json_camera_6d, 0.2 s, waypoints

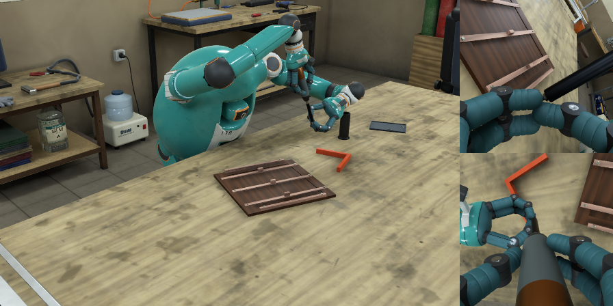R 257 -223 1777, 28 81 51, -76 51 -40, 20, tips 0 -19 145, 12 17 146, -12 19 147. L 296 -102 1862, -75 56 -34, -60 -80 2, 0, tips 0 6 129, 12 -4 130, -12 -4 131. Base. Camera 813, -1 -91 -41
{"right": {"position": [0.257, -0.223, 1.777], "rotation": [0.585, 0.274, -0.763, -0.760, 0.514, -0.397], "gripper": 0.020, "thumb": [0.000, -0.019, 0.145], "index": [0.012, 0.017, 0.146], "middle": [-0.012, 0.019, 0.147]}, "left": {"position": [0.296, -0.102, 1.862], "rotation": [0.259, -0.218, -0.941, -0.602, -0.798, 0.019], "gripper": 0.000, "thumb": [0.000, 0.006, 0.129], "index": [0.012, -0.004, 0.130], "middle": [-0.012, -0.004, 0.131]}, "base": [0.000, 0.000, 0.000]}

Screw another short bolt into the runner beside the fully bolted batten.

{"right": {"position": [0.257, -0.224, 1.777], "rotation": [0.582, 0.271, -0.767, -0.757, 0.525, -0.389], "gripper": 0.005, "thumb": [0.000, -0.003, 0.139], "index": [0.012, 0.004, 0.142], "middle": [-0.012, 0.003, 0.141]}, "left": {"position": [0.298, -0.105, 1.863], "rotation": [0.259, -0.214, -0.942, -0.608, -0.794, 0.014], "gripper": 0.000, "thumb": [0.000, 0.005, 0.128], "index": [0.012, -0.004, 0.131], "middle": [-0.012, -0.003, 0.129]}, "base": [0.000, -0.001, 0.000]}
